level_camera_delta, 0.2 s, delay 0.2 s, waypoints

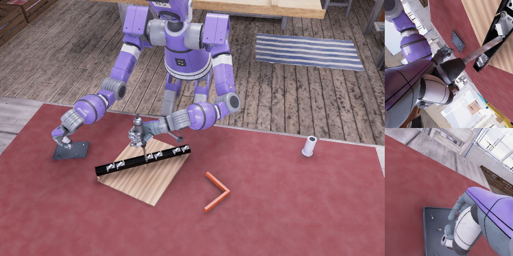R -575 1041 947, 1 100 -2, -87 1 49, 3, tips 17 34 106, 18 60 108, 7 43 75, -10 41 66. L -246 895 822, -64 12 -76, 74 -18 -65, 0, tips 36 -65 102, 20 -36 70, 5 -35 69, -9 -32 65. Base. Camera 1082, 0 70 72, 100 1 0

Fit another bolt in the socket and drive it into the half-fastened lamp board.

R500500500500500500501t500500500i501500500m500501499r500499500 L503504493506500502500t498495497i501492486m501492489r500489487 B500500500
